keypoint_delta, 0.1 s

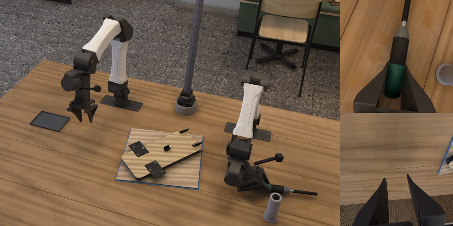R -327 1037 1188, -5 91 -42, 99 -1 -15, 40. L 376 1124 918, 52 85 -8, -15 0 -99, 30. Camera 1150, 1 64 77, 100 -1 0

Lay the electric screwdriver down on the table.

R500500500 L500501500502501510499500490
